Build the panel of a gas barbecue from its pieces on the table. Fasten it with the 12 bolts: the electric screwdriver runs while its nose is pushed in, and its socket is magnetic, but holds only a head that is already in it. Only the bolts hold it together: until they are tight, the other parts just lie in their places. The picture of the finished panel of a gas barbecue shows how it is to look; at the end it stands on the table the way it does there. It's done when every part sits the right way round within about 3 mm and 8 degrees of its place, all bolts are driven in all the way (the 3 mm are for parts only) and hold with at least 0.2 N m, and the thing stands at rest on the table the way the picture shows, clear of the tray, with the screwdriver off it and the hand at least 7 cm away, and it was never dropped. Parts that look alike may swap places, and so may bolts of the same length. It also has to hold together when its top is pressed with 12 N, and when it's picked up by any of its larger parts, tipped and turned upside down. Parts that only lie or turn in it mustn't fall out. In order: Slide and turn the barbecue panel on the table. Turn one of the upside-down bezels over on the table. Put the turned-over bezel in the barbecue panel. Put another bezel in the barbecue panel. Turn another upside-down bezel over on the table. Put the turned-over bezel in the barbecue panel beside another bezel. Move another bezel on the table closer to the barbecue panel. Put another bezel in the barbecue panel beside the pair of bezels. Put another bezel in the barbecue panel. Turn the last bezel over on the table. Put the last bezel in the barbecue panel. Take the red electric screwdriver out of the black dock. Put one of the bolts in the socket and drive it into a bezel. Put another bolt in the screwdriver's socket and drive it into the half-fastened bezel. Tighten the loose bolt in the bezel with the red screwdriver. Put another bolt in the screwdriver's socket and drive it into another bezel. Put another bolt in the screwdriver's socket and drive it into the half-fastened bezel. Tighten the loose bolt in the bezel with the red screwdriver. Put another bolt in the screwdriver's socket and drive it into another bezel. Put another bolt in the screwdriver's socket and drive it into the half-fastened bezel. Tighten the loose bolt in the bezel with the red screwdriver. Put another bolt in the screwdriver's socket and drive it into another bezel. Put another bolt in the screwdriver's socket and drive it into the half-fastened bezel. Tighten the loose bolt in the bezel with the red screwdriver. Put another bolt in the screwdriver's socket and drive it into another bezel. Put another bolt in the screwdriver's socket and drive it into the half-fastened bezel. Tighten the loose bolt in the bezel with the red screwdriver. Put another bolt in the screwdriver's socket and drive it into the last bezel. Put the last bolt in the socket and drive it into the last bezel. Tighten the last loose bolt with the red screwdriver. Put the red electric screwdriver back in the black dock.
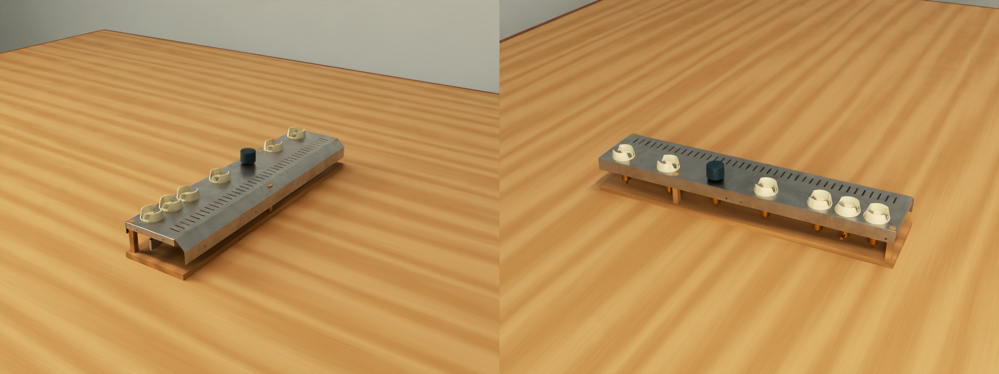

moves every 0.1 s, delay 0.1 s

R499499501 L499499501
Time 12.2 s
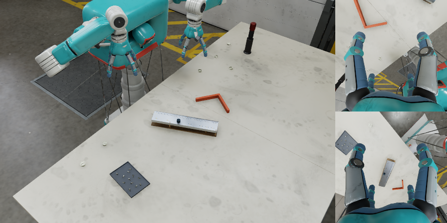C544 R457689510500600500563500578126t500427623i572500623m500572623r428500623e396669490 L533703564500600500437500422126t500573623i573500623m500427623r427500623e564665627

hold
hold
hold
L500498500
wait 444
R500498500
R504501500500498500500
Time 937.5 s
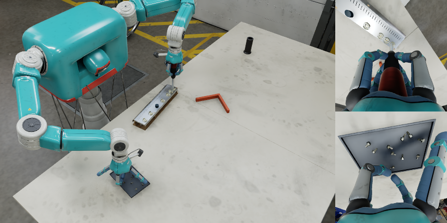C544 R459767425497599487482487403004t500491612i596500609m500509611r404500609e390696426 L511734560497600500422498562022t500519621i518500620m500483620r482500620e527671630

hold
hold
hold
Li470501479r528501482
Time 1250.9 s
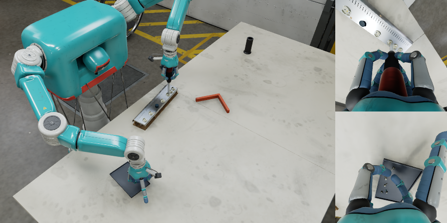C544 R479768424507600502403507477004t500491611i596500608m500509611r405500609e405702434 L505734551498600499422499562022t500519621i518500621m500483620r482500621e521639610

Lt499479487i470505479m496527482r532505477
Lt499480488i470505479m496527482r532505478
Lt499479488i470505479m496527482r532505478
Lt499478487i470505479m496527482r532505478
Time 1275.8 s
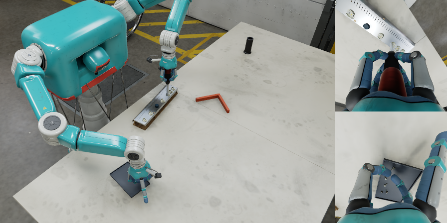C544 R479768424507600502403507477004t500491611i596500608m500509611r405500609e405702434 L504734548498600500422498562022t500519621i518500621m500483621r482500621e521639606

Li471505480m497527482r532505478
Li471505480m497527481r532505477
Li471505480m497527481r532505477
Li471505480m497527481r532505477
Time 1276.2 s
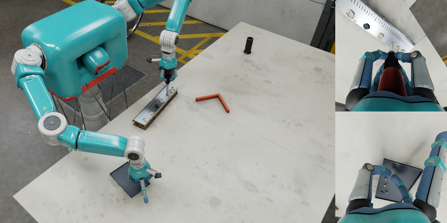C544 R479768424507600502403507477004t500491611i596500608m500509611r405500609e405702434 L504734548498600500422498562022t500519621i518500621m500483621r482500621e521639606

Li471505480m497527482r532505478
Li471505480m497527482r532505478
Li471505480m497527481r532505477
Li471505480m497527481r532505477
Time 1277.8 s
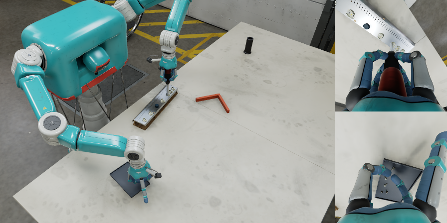C544 R479768424507600502403507477004t500491611i596500608m500509611r405500609e405702434 L504734548498600500422498562022t500519621i518500621m500483621r482500621e521639606

Li471505480m497527481r532505477
Li471505480m497527481r532505477
Li471505480m497527481r532505477
Li471505480m497527481r532505477
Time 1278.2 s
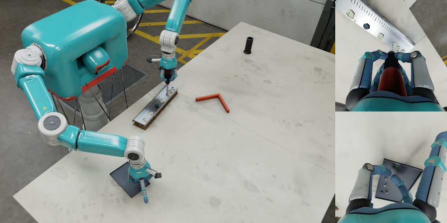C544 R479768424507600502403507477004t500491611i596500608m500509611r405500609e405702434 L504734548498600500422498562022t500519621i518500621m500483621r482500621e521639606

Li471505480m497527481r532505477
Li471505480m497527482r532505477
Lt499479487i472503481m498526483r531503478
L499502501t500489495i485502493m498514493r516502492
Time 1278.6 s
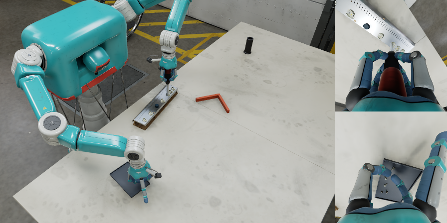C544 R479768424507600502403507477004t500491611i596500608m500509611r405500609e405702434 L504734548498600500422498562022t500519621i518500621m500483621r482500621e521639606

Lt500501500i499500500m500501500r501500500
Lt500501500i501500500m500499500r499500500
Lt500502501i503500502m500496502r497500502
Lt500493498i488500496m500511496r513500495
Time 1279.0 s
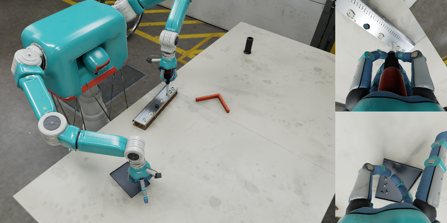C544 R479768424507600502403507477004t500491611i596500608m500509611r405500609e405702434 L504734548498600499422499562026t500521621i519500621m500482621r480500622e521639606

Lt500483492i475500486m500525486r526500485
Lt500477487i467500477m500532478r534500476
hold
Li469500478
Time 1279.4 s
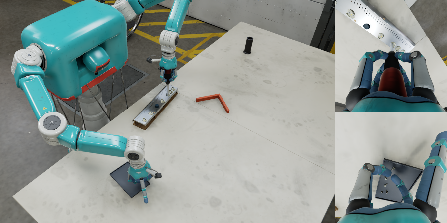C544 R479768424507600502403507477004t500491611i596500608m500509611r405500609e405702434 L504734548498600499422499562023t500519622i518500622m500483621r481500622e521639606

Lt500479487m500530479
hold
hold
hold
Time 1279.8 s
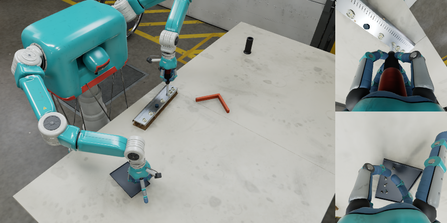C544 R479768424507600502403507477004t500491611i596500608m500509611r405500609e405702434 L504734548498600499422499562022t500519621i518500622m500483621r482500622e521639606

hold
hold
hold
hold
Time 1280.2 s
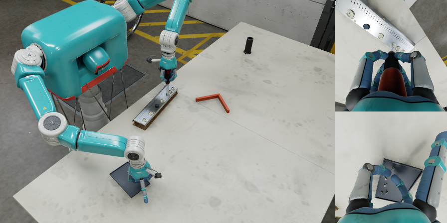C544 R479768424507600502403507477004t500491611i596500608m500509611r405500609e405702434 L504734548498600499422499562022t500519621i518500622m500483621r482500622e521639606

hold
hold
hold
hold
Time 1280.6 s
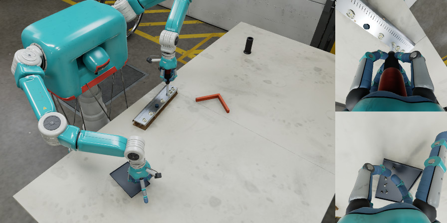C544 R479768424507600502403507477004t500491611i596500608m500509611r405500609e405702434 L504734548498600499422499562022t500519621i518500622m500483621r482500622e521639606

hold
hold
hold
hold
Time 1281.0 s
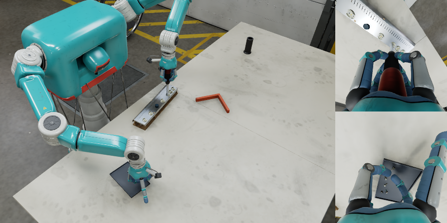C544 R479768424507600502403507477004t500491611i596500608m500509611r405500609e405702434 L504734548498600499422499562022t500519621i518500622m500483621r482500622e521639606

Lm500529480
hold
Lr533500476
hold
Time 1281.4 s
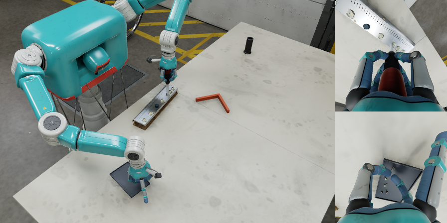C544 R479768424507600502403507477004t500491611i596500608m500509611r405500609e405702434 L504734548498600499422499562022t500519621i518500622m500483621r482500622e521639606

hold
hold
Li470500479
hold
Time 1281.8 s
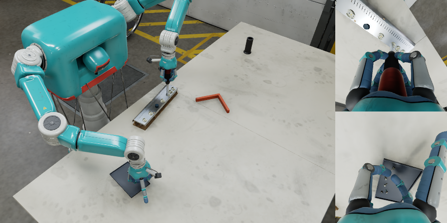C544 R479768424507600502403507477004t500491611i596500608m500509611r405500609e405702434 L504734548498600499422499562022t500519621i518500622m500483621r482500622e521639606

hold
hold
hold
hold
